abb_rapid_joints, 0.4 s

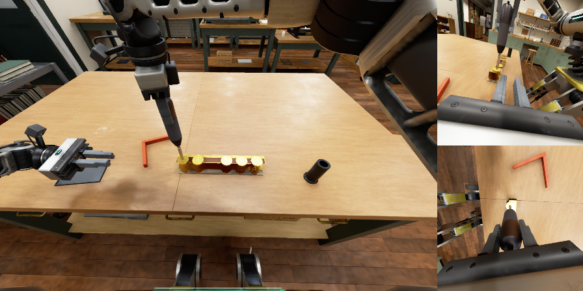R joints 115 -12 -102 64 -61 87 -33, 419 126 254, 1 -1 -100, 97 25 1, 37. L joints 63 80 -95 82 -3 83 -122, 365 315 140, 3 -99 -10, -100 -3 0, 16. Torso joints 359. Base. Head 0 48. Camera 119 0 470, 67 0 -74, 0 -100 0
T_ROB_R: MoveAbsJ [115.0,-11.9,-101.9,63.9,-61.0,86.7,-32.6], vmax, fine, tool0;
T_ROB_R: g_MoveTo 36.7;
T_ROB_L: MoveAbsJ [62.8,79.5,-95.5,81.5,-2.8,83.1,-122.2], vmax, fine, tool0;
T_ROB_L: g_MoveTo 16.0;
Set_torso [359.0];
Set_base [0.0,0.0,0.0];
Set_head [-0.1,48.0];

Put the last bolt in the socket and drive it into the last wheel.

T_ROB_R: MoveAbsJ [115.7,-11.0,-103.0,64.7,-59.6,85.7,-33.3], vmax, fine, tool0;
T_ROB_R: g_MoveTo 26.8;
T_ROB_L: MoveAbsJ [65.7,79.4,-99.1,81.5,-2.1,83.1,-123.0], vmax, fine, tool0;
Set_head [0.0,48.0];
